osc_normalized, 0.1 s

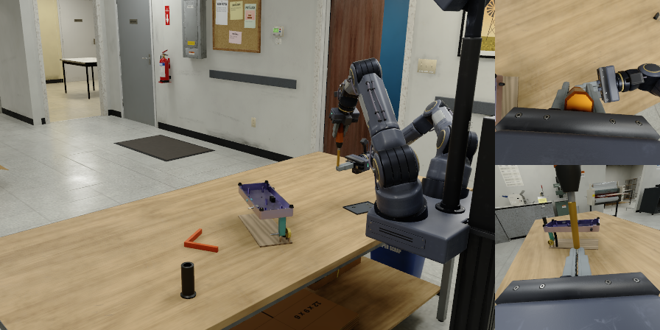R 541 -189 192, 26 96 -11, 97 -26 0, 2. L 552 -183 341, 37 -21 -91, -49 -87 0, 29. Base. Camera -645 1482 793, 70 -66 -28, -69 -73 1

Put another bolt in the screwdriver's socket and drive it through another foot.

[0.000, 0.000, 0.000, 0.000, 0.000, 0.000, 0.94, 0.000, 0.000, 0.000, 0.000, 0.000, 0.000, 1.00, 0.000, 0.000, 0.000]
